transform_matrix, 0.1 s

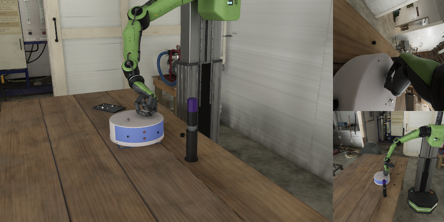R 307 -636 96, 36 -52 -77, 83 56 1, 0, tips 18 41 105, 19 54 108, 7 44 68, -10 42 60. Base. Camera 1361 -1242 508, -79 54 -31, 56 83 -1
matrix: -0.430 0.826 0.364 0.307 0.642 0.563 -0.521 -0.636 -0.635 0.010 -0.772 0.096; gripper: 0.000; thumb: 0.018 0.041 0.105; index: 0.019 0.054 0.108; middle: 0.007 0.044 0.068; ring: -0.010 0.042 0.060
base: 0.000 0.000 0.000

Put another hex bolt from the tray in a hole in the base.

matrix: -0.457 0.785 0.419 0.308 0.585 0.620 -0.524 -0.636 -0.670 0.005 -0.742 0.096; thumb: 0.017 0.042 0.105; index: 0.019 0.053 0.107; ring: -0.010 0.042 0.059
